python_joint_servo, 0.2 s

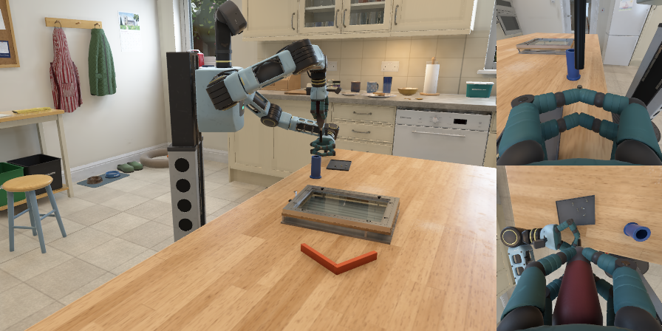R joints 115 5 -103 86 -68 68 10, 447 109 233, 12 23 -97, -36 -90 -25, 7, tips 19 -11 129, 19 12 129, -19 10 128, -19 -11 129. L joints 41 33 -44 56 123 -98 -14, 460 139 63, -36 -90 -24, -93 37 0, 0, tips 19 5 108, 19 -4 108, -19 -5 108, -19 5 108. Torso joints 636. Base. Camera 198 -1501 485, -4 96 -28, 100 3 -1
right.servo_j([2.011, 0.082, -1.793, 1.496, -1.183, 1.185, 0.167])
right.gripper.move(0.007)
right.move_thumb(0.019, -0.011, 0.129)
right.move_index(0.019, 0.012, 0.129)
right.move_middle(-0.019, 0.010, 0.128)
right.move_ring(-0.019, -0.011, 0.129)
left.servo_j([0.716, 0.570, -0.761, 0.971, 2.155, -1.714, -0.252])
left.gripper.move(0.000)
left.move_thumb(0.019, 0.005, 0.108)
left.move_index(0.019, -0.004, 0.108)
left.move_middle(-0.019, -0.005, 0.108)
left.move_ring(-0.019, 0.005, 0.108)
torso.move(0.636)
base.move(0.000, 0.000, 0.000)

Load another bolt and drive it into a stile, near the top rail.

right.servo_j([1.993, 0.068, -1.807, 1.494, -1.200, 1.163, 0.177])
right.gripper.move(0.000)
right.move_thumb(0.017, -0.001, 0.124)
right.move_index(0.022, -0.009, 0.118)
right.move_middle(-0.016, -0.005, 0.121)
right.move_ring(-0.016, 0.009, 0.119)
left.move_thumb(0.019, -0.004, 0.101)
left.move_index(0.019, 0.010, 0.095)
left.move_middle(-0.019, 0.010, 0.095)
left.move_ring(-0.019, -0.010, 0.095)
